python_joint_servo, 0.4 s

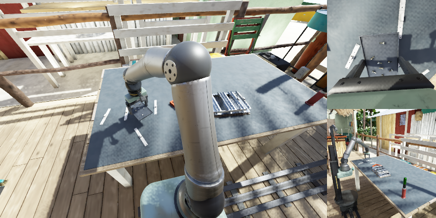R joints -7 26 18 101 -10 54 0, 520 179 93, 1 0 -100, -48 88 0, 96. Torso joints 380. Base. Camera 10 134 629, 66 -14 -74, -20 -98 0
arm.servo_j([-0.122, 0.458, 0.306, 1.756, -0.175, 0.946, -0.005])
arm.gripper.move(0.096)
torso.move(0.380)
base.move(0.000, 0.000, 0.000)

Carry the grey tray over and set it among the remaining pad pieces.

arm.servo_j([-0.116, 0.524, 0.286, 1.800, -0.196, 0.835, -0.005])
arm.gripper.move(0.090)
